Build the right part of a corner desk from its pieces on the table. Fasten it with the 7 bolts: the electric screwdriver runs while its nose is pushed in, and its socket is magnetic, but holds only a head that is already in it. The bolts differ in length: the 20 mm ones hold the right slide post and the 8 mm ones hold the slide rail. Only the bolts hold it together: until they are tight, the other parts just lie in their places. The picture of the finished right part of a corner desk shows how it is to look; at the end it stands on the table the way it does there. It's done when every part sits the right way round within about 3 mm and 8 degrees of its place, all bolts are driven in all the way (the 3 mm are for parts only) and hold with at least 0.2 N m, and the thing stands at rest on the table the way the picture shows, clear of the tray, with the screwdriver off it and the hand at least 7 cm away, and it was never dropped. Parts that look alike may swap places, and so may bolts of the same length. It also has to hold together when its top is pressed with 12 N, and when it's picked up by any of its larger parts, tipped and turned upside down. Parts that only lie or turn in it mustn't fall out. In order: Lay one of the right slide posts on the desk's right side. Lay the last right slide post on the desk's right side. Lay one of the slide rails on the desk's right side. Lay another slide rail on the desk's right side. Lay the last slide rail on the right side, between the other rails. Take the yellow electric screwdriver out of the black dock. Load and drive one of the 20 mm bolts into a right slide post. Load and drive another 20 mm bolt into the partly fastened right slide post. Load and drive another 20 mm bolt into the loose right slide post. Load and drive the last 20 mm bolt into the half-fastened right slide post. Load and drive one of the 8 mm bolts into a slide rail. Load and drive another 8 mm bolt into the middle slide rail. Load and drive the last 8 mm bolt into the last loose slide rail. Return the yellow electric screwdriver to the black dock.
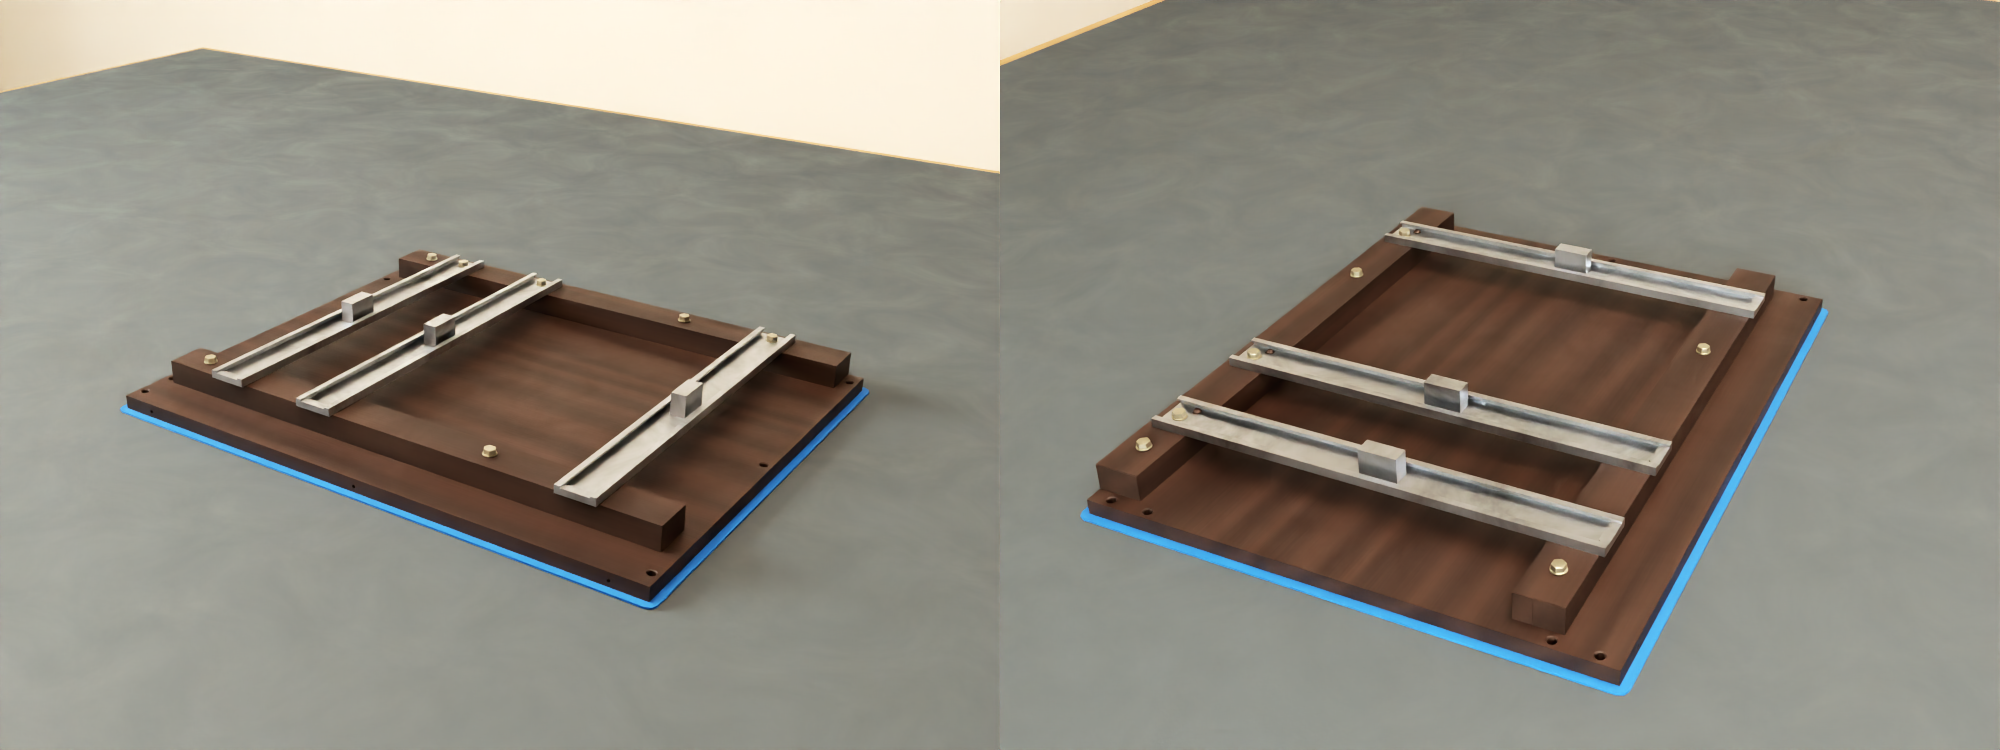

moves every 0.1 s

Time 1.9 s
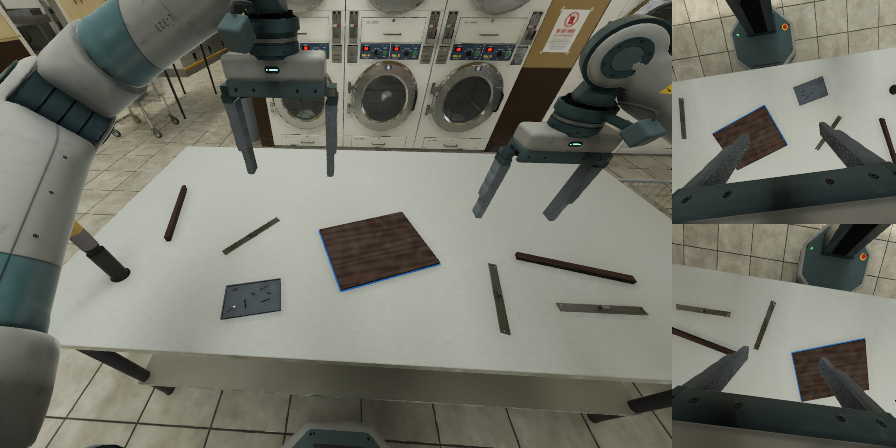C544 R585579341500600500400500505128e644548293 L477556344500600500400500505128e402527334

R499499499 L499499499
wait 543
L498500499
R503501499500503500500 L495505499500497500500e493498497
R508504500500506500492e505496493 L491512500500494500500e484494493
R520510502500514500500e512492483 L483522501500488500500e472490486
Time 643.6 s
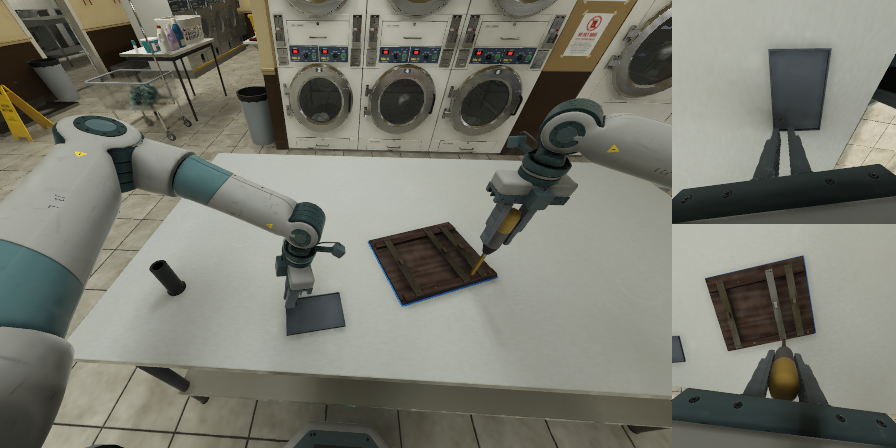C544 R590605346500600500600500495035e649544286 L467645328476597493529500404014e405545337

hold
hold
hold
hold
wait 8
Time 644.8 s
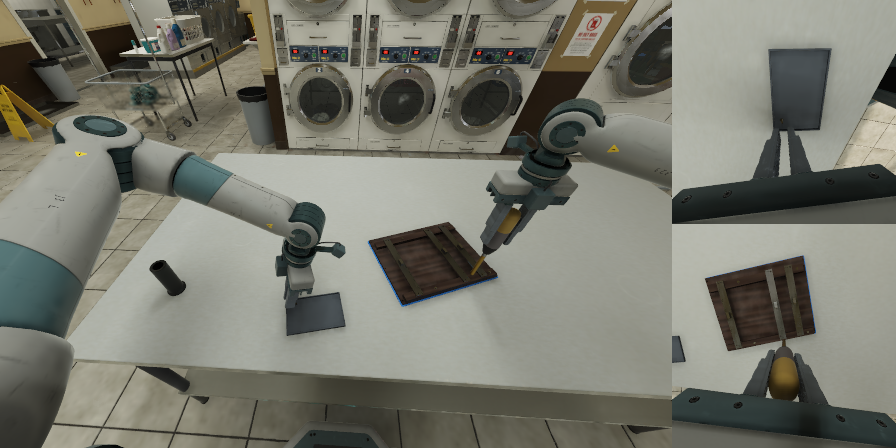C544 R590605346500600500600500495035e649544286 L466645328476597493529500404014e405545337

hold
hold
hold
hold
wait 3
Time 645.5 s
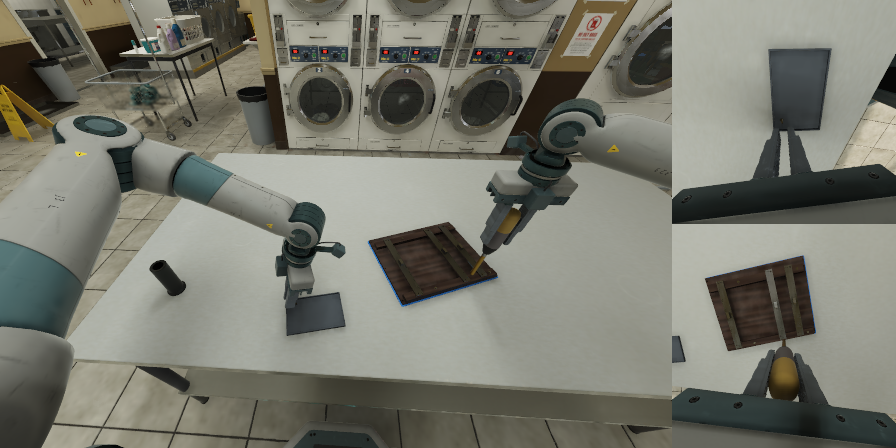C544 R590605346500600500600500495035e649544286 L467645328476597493529500404014e405545337

hold
hold
hold
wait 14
R498498500
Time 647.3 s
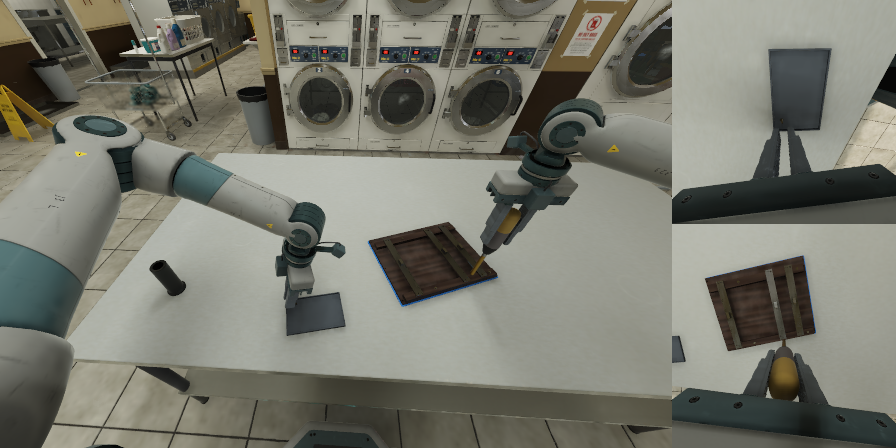C544 R590605346500600500600500495035e649544286 L467645328476597493529500404014e405545337

R497499501
R496502502
R497505502
R497507501
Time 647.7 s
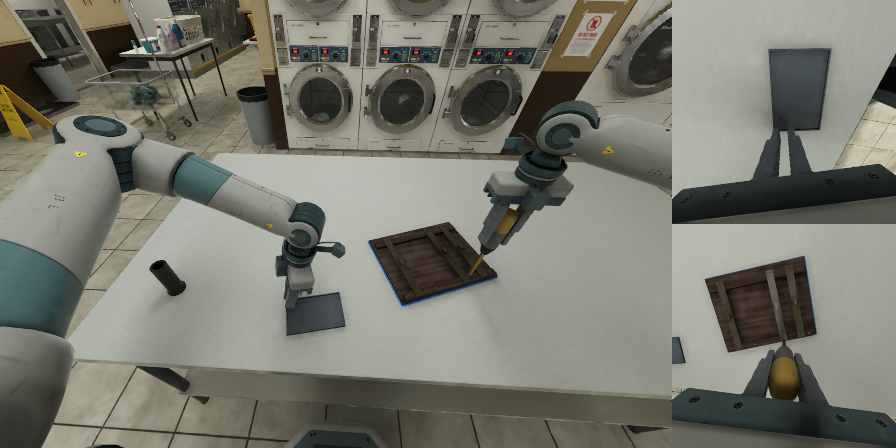C544 R589606347500600500600500495035e648544287 L467645328476597493529500404014e405545337

R497508501
R497508500
R498508499
R499506498
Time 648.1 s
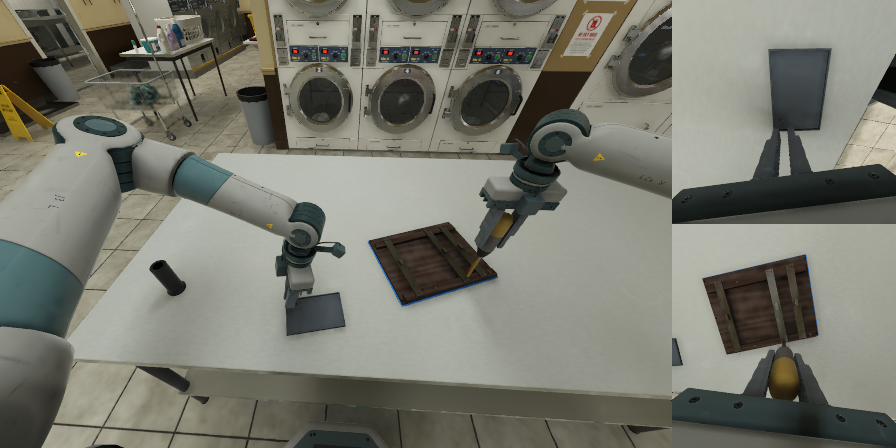C544 R588609348500600500600500495035e648545287 L467645328476597493529500404014e405545337

R499505498
R499504499
R499503500
R499502500
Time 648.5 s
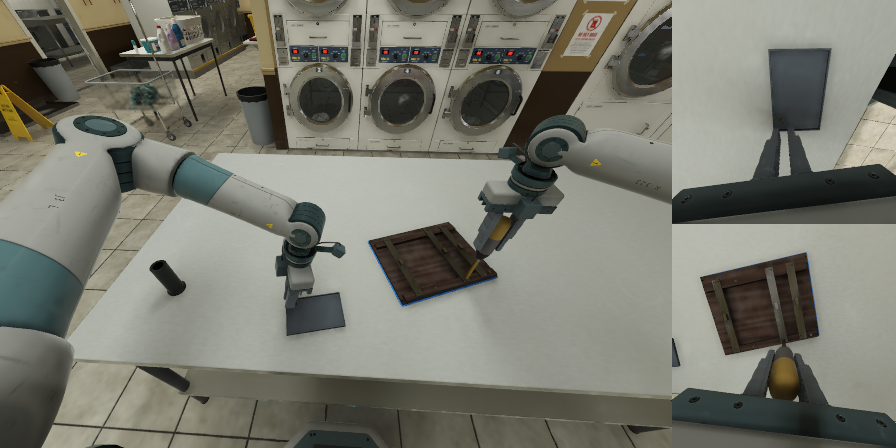C544 R588611348500600500600500495035e648546287 L467645328476597493529500404014e405545337

hold
R499499499
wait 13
R499498499
R499500499
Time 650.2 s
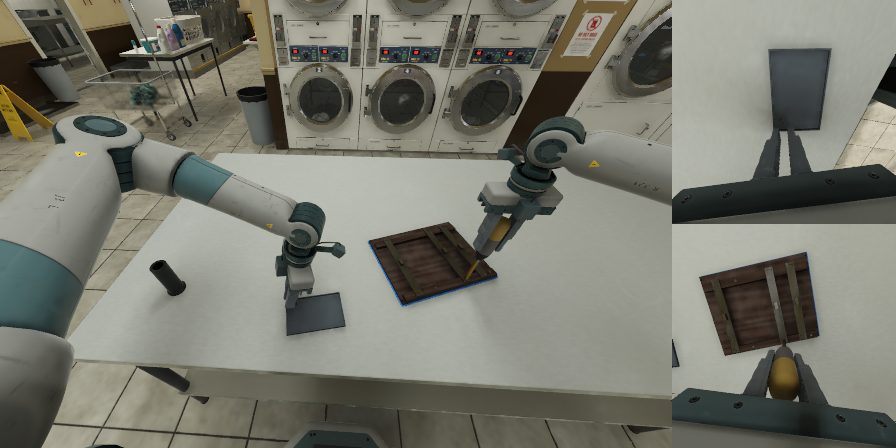C544 R589612348500600500600500495035e648547287 L467645328476597493529500404014e405545337

R499501499
R499501499
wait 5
R499502499
hold
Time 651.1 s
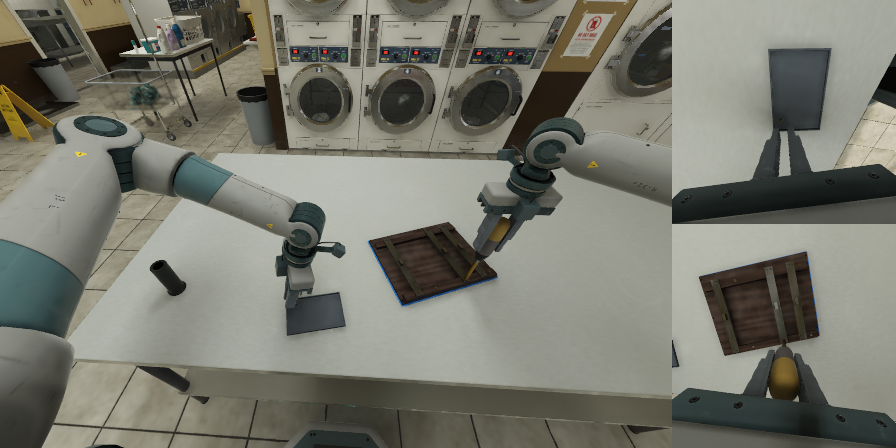C544 R589612348500600500600500495035e648547287 L467645329476597493529500404014e405545337

R499503499
hold
R499503499
hold
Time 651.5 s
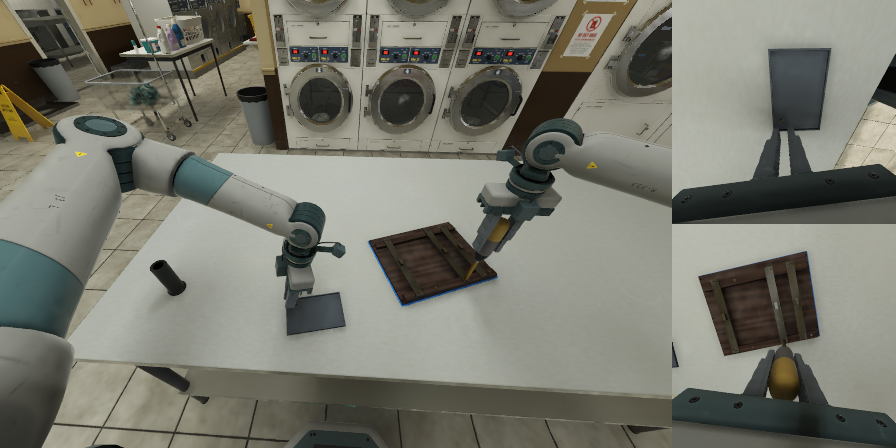C544 R589613348500600500600500495035e648547287 L467645329477597493529500404014e405545337

hold
R499503499
hold
hold
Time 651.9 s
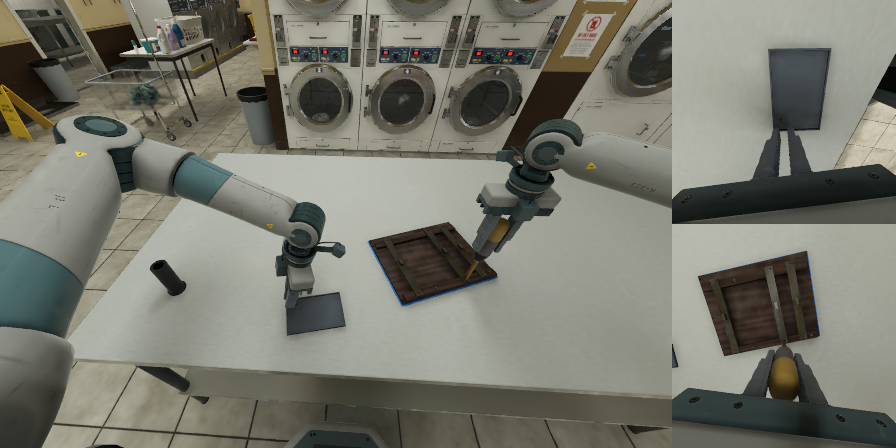C544 R589613348500600500600500495035e648547288 L467645329477597493529500404014e405545337

hold
R500503499
hold
R500503499
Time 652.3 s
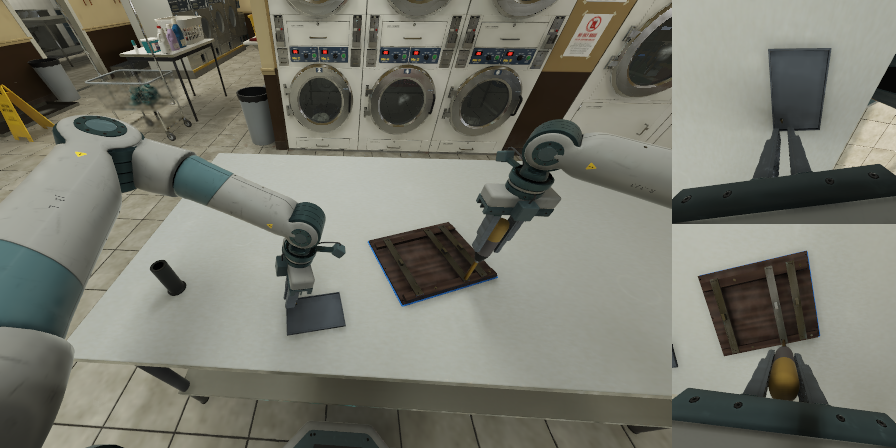C544 R589613348500600500600500495035e648547287 L467645329477597493529500404014e405545337

R499503499
hold
R499504499
hold
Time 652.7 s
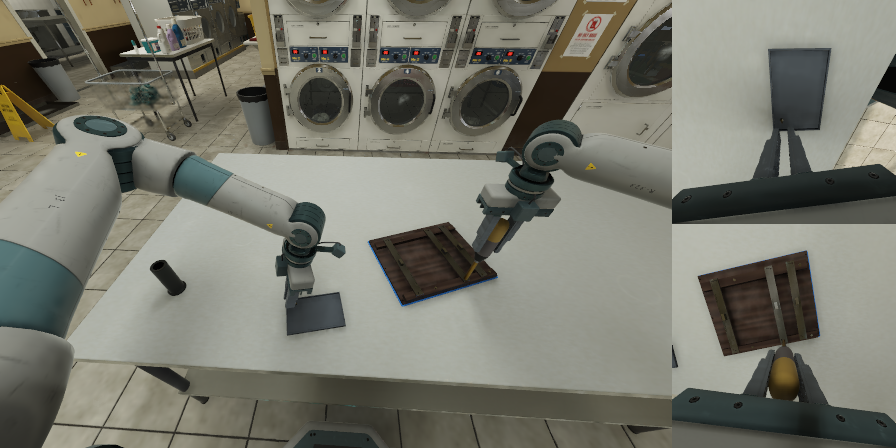C544 R589613348500600500600500495035e648548288 L467645329477597493529500404014e405545337

hold
hold
hold
hold
